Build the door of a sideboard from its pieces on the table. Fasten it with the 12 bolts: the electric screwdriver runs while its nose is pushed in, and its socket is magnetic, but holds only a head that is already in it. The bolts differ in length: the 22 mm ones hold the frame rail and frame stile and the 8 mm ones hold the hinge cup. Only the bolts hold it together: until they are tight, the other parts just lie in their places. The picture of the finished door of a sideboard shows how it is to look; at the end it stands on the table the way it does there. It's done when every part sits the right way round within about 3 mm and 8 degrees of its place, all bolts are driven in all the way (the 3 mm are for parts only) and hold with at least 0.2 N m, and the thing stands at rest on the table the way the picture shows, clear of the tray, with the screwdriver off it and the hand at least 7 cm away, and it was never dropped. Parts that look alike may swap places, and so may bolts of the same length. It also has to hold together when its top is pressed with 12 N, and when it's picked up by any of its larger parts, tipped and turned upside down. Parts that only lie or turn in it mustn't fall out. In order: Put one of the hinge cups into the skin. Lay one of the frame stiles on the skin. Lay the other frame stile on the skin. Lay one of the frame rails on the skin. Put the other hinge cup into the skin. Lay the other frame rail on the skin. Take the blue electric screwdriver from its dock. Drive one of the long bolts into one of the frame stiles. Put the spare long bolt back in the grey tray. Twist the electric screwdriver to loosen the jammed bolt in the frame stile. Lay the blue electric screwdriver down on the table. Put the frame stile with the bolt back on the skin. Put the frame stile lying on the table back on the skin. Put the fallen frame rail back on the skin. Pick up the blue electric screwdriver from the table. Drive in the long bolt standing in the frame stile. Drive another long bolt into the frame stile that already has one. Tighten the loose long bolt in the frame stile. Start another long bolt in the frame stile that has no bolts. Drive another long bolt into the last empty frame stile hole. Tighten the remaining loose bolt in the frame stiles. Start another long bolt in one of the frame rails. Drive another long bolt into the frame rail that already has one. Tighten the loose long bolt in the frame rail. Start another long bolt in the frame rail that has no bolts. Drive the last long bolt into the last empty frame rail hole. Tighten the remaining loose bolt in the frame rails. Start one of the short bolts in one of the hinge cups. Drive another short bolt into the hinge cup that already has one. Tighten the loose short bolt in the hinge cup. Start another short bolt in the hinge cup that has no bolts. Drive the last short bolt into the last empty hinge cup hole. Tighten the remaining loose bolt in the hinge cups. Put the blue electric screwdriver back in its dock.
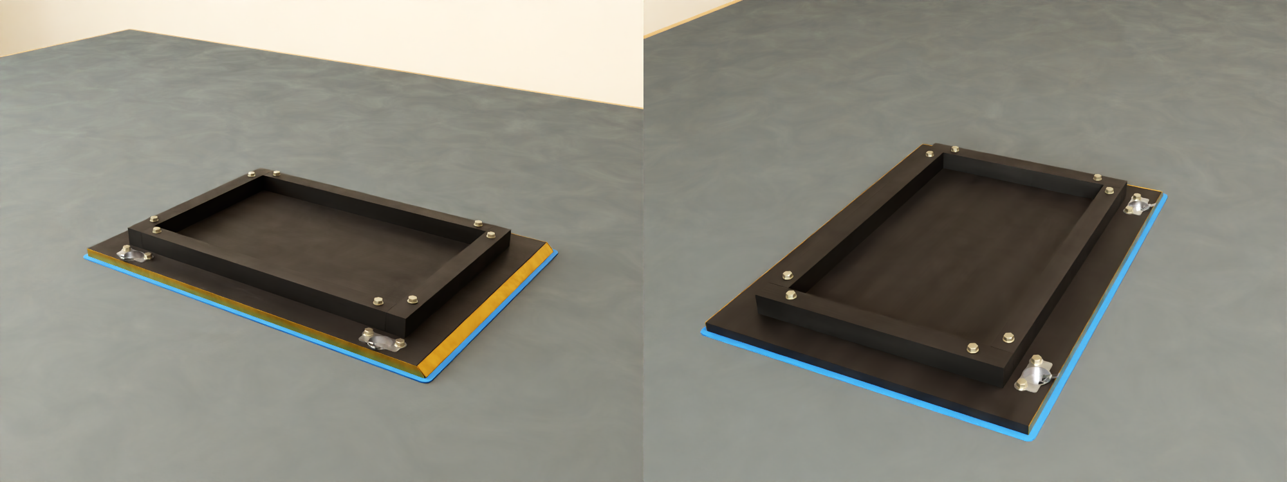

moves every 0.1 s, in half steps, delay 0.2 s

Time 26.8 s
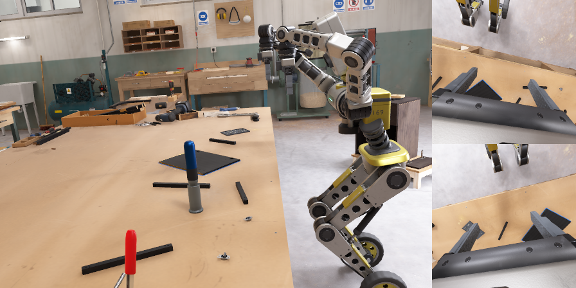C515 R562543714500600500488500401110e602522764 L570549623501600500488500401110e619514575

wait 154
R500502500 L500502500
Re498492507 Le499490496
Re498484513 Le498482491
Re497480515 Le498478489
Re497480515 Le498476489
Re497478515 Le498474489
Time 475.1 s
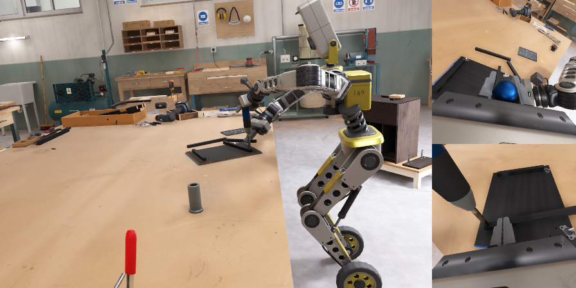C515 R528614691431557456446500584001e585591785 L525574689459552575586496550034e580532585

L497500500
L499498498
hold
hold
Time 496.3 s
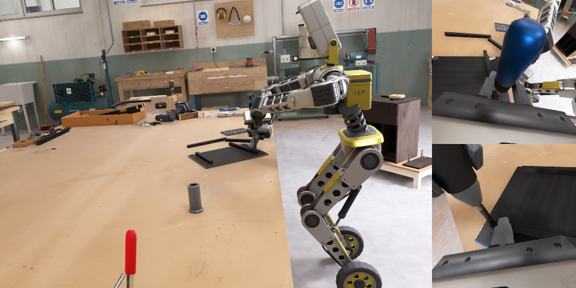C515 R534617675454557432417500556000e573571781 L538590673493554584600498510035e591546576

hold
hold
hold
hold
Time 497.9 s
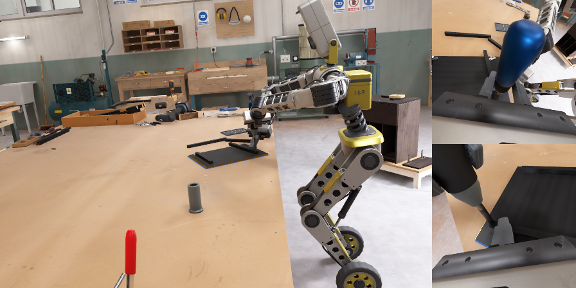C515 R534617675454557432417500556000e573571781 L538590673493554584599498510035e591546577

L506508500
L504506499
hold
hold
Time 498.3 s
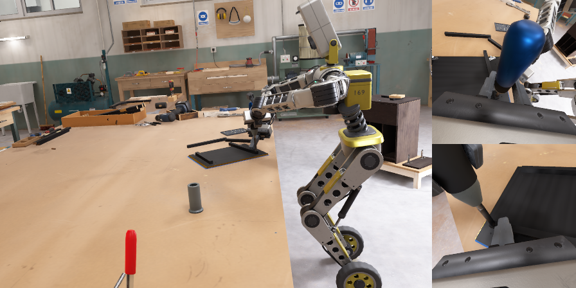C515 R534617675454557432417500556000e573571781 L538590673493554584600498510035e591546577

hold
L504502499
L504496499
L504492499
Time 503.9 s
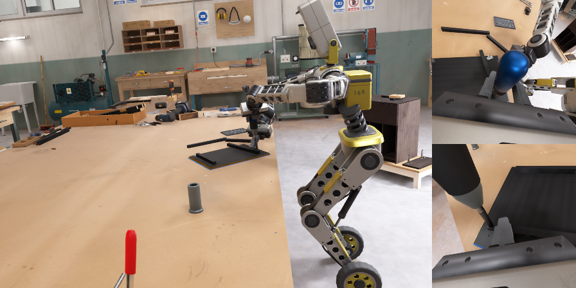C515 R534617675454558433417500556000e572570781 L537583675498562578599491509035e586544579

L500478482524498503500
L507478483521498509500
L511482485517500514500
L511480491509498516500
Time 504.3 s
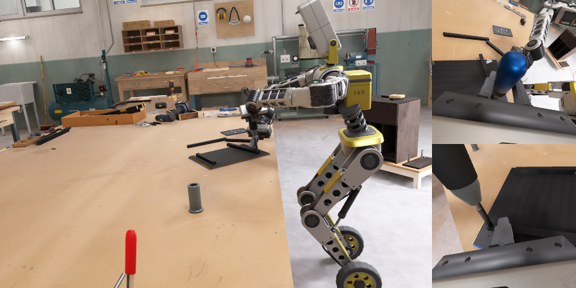C515 R533617675454557432417500556000e573571781 L536582672498552586599490508035e590547577

L511482501499498517500
R505542509 L508482506491498514500
L504484507488498510500
L500488506487500506500
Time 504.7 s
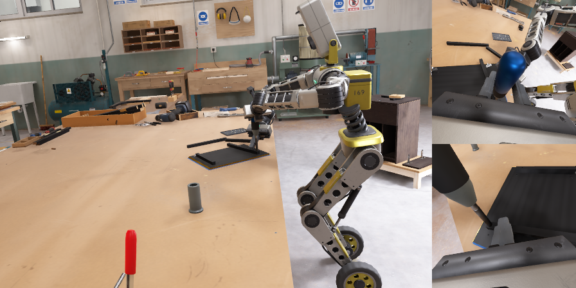C515 R533617675454557432417500556000e573571781 L539581671494548588600498508034e595548575

L494488502489502502500
L494488500493502501500
L497490500
L499490498
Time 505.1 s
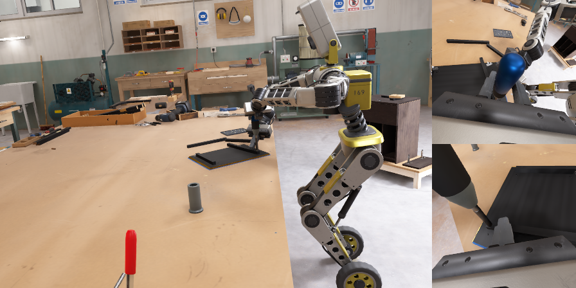C515 R533617675454557432417500556000e573571781 L539581673494553584600498509034e593547576

hold
hold
hold
hold
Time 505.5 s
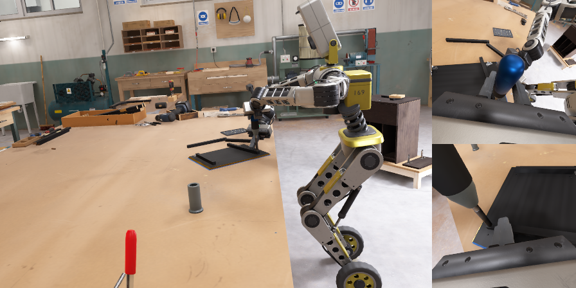C515 R533617675454557432417500556000e573571781 L539580673494554584600497509034e592547576

hold
hold
hold
L497494497
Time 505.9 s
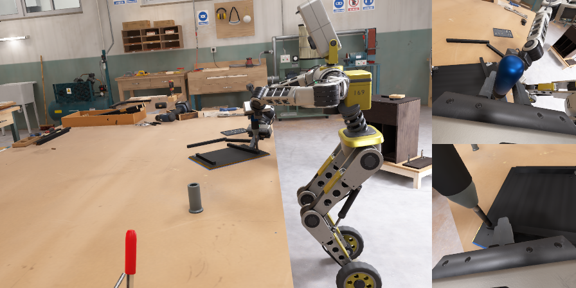C515 R533617675454557432417500556000e573571781 L539580673494554584600497509034e592547576

hold
hold
hold
R504544507
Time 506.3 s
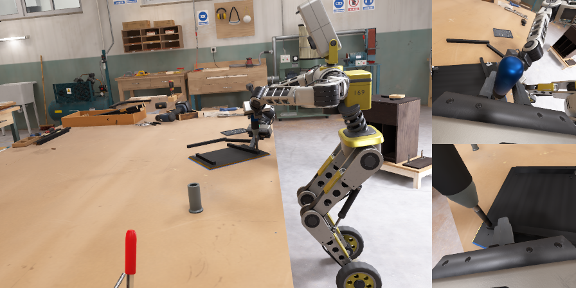C515 R533617675454557432417500556000e573571781 L538580673494554584600497509034e592547576

hold
hold
L497500497
L497500497
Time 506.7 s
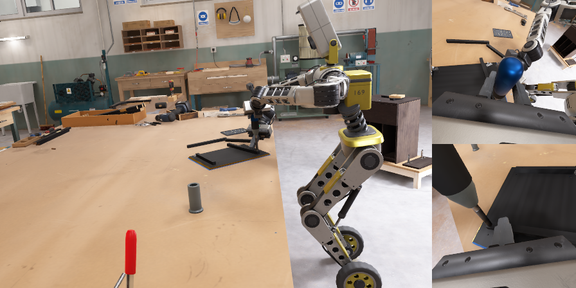C515 R534617675454557432417500556000e573571781 L539580673494554584600497509034e592547576

hold
L497500497
hold
hold
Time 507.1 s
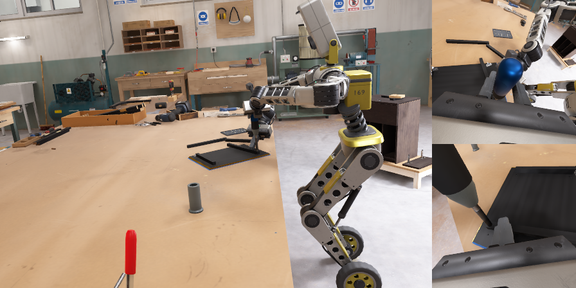C515 R534617675454557432417500556000e573571781 L538579673495553584600497508034e592547576

hold
hold
hold
hold
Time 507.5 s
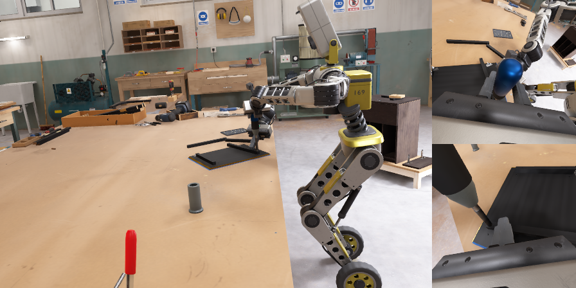C515 R534617675454557432417500556000e573571781 L539579673494553584600497509034e592547576

hold
hold
hold
hold
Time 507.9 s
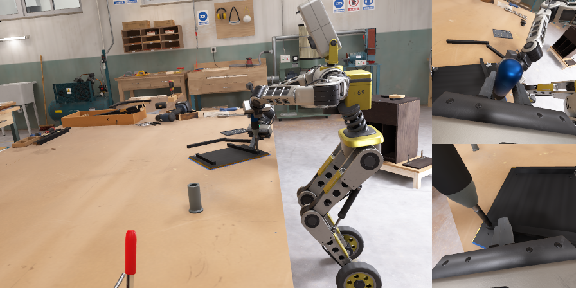C515 R534617675454557432417500556000e573571781 L539579674494553584600497509034e592547576

hold
hold
hold
hold
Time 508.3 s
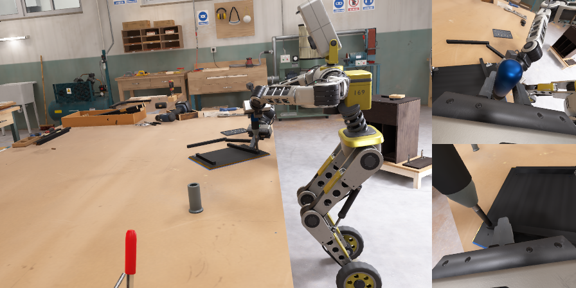C515 R534617675454557432417500556000e573571781 L539579673494554584600497509035e592547576

L499504498
L497504497
hold
hold
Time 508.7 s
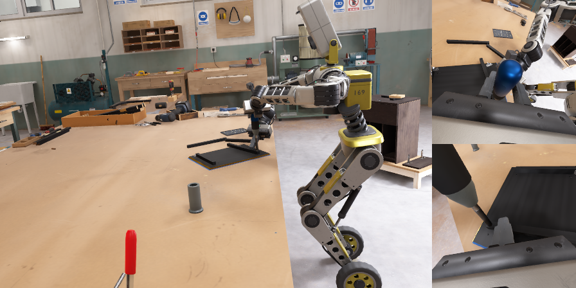C515 R534617675454557432417500556000e573571781 L539579674494554584600498509034e592547576

hold
hold
hold
hold
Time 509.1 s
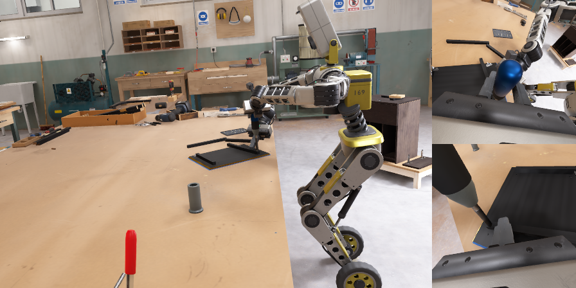C515 R534617675454557432417500556000e573571781 L539579674494554584600497509034e592547576

hold
hold
hold
L497502497
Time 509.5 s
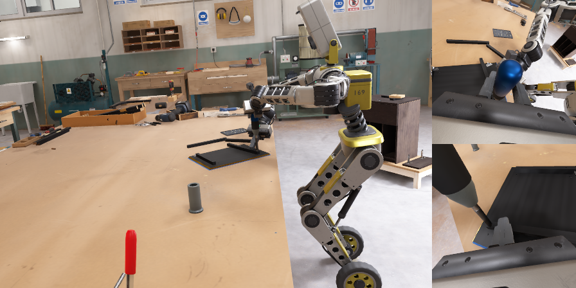C515 R534617675454557432417500556000e573571781 L539579673494554584600497509035e592547576

hold
L497504497498500504518
hold
L499502498497500503500
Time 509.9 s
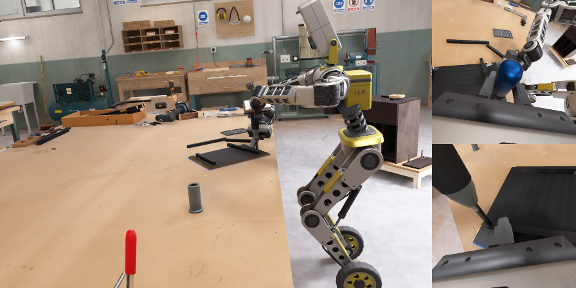C515 R534617675454557432417500556000e573571781 L539579673494554584600497509035e592547576

hold
hold
L496500501497500500500
R501546507 L494496502494500500500
